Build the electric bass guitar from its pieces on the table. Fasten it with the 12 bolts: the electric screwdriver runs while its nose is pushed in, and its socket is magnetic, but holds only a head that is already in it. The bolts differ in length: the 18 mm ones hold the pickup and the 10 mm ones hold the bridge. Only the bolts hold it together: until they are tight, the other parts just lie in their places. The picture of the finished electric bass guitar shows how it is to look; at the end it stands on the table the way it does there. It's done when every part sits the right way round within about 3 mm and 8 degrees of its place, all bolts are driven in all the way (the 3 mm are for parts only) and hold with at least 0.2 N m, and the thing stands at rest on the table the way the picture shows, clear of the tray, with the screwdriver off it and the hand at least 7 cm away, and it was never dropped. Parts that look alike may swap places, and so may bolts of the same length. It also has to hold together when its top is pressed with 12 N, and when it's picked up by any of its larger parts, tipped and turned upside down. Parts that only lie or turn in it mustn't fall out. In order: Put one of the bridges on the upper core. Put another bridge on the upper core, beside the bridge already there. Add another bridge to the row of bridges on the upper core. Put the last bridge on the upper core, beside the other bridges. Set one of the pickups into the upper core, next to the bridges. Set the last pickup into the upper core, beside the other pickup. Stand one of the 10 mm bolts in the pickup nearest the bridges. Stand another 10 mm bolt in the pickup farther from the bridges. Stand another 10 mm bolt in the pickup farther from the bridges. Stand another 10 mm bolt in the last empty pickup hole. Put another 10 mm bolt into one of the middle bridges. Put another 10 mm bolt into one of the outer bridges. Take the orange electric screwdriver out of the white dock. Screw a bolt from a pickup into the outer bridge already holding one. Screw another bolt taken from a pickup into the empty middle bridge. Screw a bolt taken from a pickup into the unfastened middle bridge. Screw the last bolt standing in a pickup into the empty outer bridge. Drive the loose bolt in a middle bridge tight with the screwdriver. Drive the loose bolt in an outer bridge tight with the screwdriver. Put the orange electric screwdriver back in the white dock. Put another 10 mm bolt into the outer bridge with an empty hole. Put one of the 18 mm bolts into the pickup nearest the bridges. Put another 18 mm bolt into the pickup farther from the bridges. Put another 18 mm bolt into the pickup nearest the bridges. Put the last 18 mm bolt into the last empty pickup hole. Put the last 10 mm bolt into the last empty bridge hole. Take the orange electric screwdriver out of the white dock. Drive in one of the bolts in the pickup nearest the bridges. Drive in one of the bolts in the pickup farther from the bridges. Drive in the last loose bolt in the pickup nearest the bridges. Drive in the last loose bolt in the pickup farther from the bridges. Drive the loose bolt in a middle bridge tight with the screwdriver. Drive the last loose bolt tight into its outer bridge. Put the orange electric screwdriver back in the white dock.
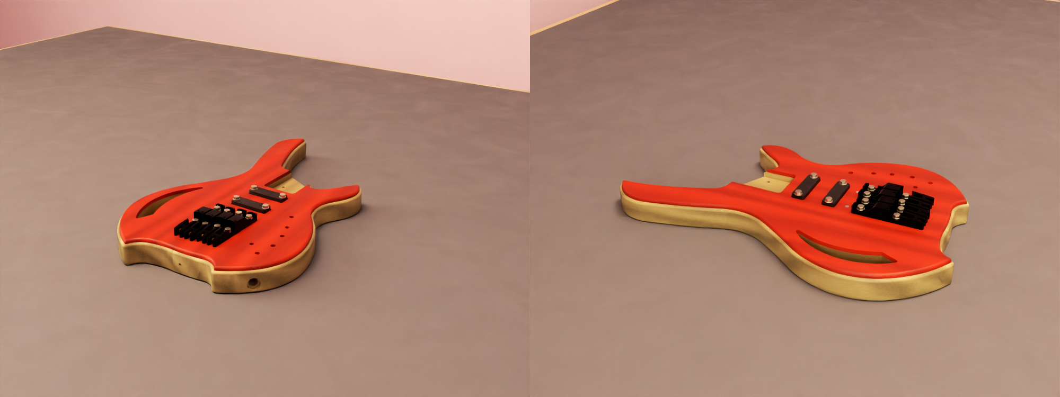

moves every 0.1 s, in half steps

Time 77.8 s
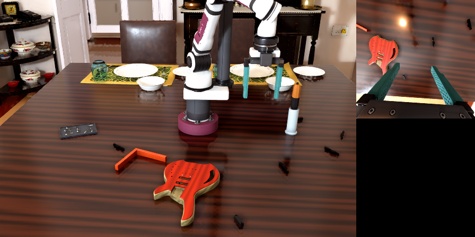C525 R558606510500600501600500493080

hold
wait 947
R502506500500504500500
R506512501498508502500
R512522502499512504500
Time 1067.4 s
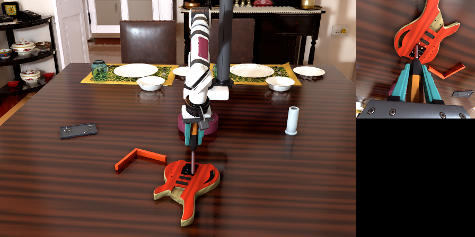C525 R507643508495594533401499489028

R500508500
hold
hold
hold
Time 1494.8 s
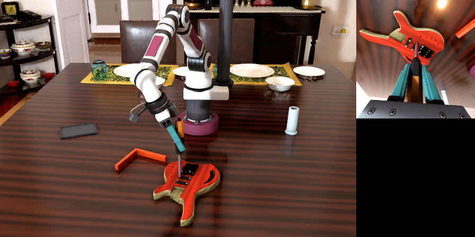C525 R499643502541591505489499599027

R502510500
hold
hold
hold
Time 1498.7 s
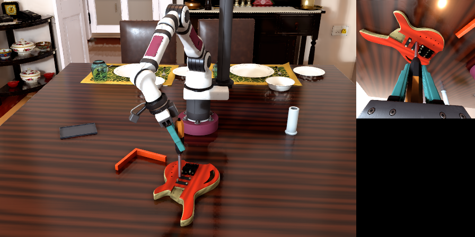C525 R499643502542591505489499599027

hold
hold
hold
hold
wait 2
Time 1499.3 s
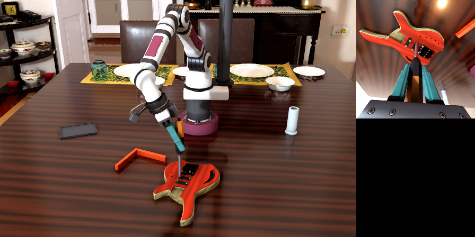C525 R499643502542591505489499599027

hold
hold
hold
R502510500
R500506500
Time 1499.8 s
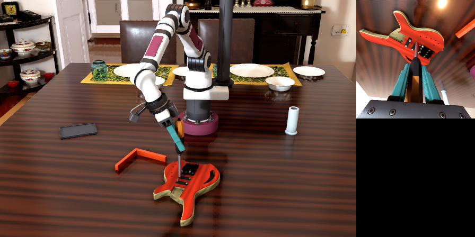C525 R499643502542591505489499599027

R500502500
R500498502498496500500
R500498502498494500500
R500498500500494500500
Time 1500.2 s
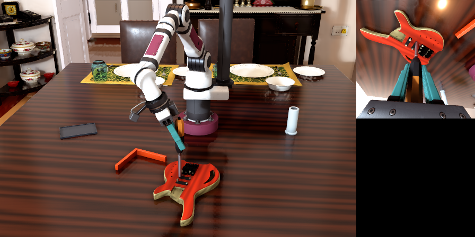C525 R499642502541591506487500599027

R500498500
R500492500
R500488500
R500484500500502500500
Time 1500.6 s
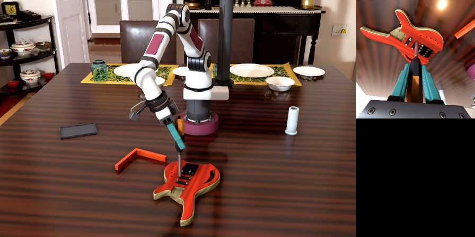C525 R499641502541591507486499599027

R498484500500504500500
R498486500500504500500
R500488500500504500500
hold
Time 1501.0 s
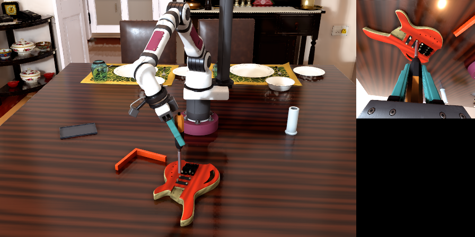C525 R499639502541591505488499599027

hold
hold
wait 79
R497498494
R496496486
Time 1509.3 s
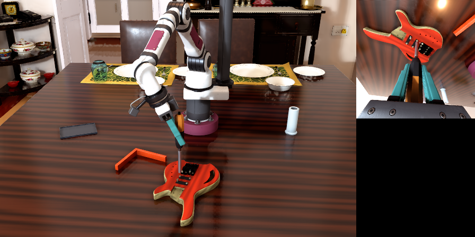C525 R499638502541591505489499599027

R495496479
R494496475
R494500475
R495504479
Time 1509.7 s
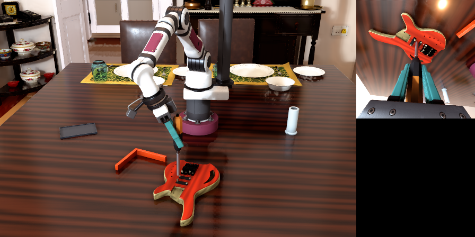C525 R498638497541591506489499599027

R498506486
R499504494
R500506498
R500506500
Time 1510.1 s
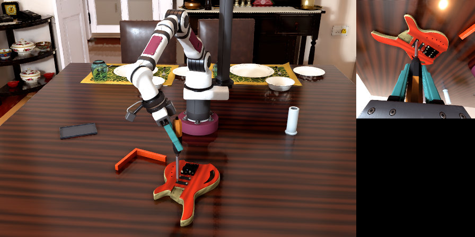C525 R498639495541591505489499599027

R500506500
R500506500
R500510500
R500512502
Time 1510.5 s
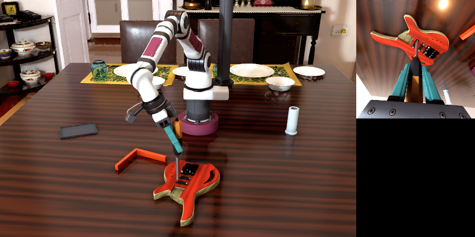C525 R498640495541591505489499599027

R500512502
R498508502
hold
R498508500
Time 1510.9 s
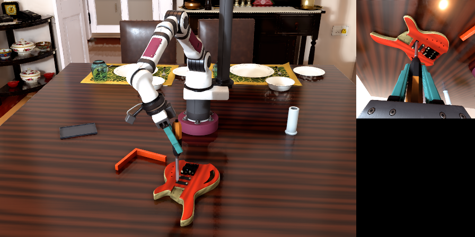C525 R497641495541591505489500599027

hold
R500504500
R500500500
R500496500
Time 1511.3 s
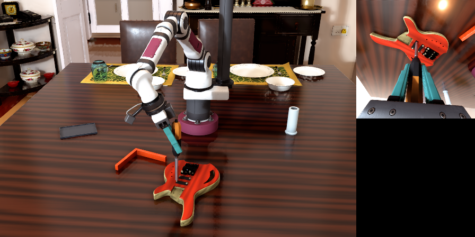C525 R497641495541591505489499599027

hold
hold
hold
R500498500
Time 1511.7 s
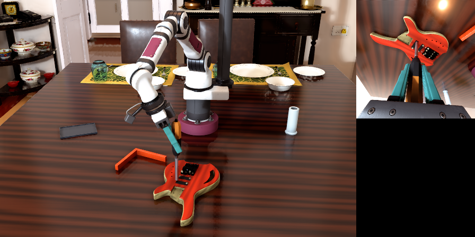C525 R497641495541591505489499599027

hold
hold
hold
hold
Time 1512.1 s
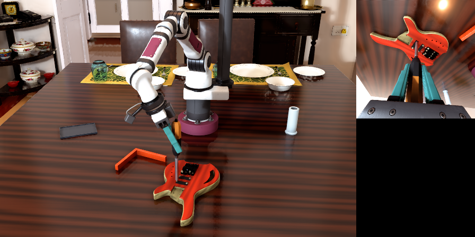C525 R497641495541591505489499599027

hold
hold
hold
hold
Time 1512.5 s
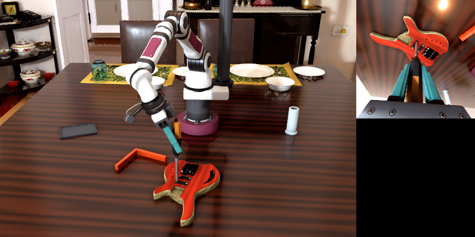C525 R497641495541591505489499599027

hold
hold
hold
hold
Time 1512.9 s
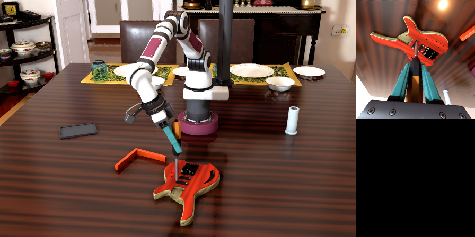C525 R497641495541591505489499599027

hold
hold
hold
hold
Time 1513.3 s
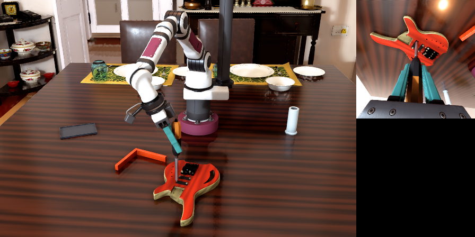C525 R497641495541591505489499599027

hold
hold
hold
hold
